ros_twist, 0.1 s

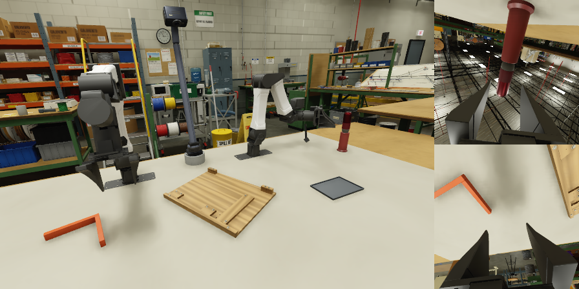R 362 -301 903, 31 0 -95, 0 100 0, 75. L 187 690 892, 76 65 1, -65 76 1, 60. Camera 891 -222 1161, -88 34 -33, 38 93 -5

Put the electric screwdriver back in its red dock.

right_twist: {linear: {x: 0.000, y: 0.000, z: 0.000}, angular: {x: 0.00, y: 0.00, z: 0.00}}
right_gripper: {position: 0.075}
left_twist: {linear: {x: -0.062, y: -0.060, z: 0.103}, angular: {x: 0.00, y: 0.00, z: 0.00}}
left_gripper: {position: 0.060}
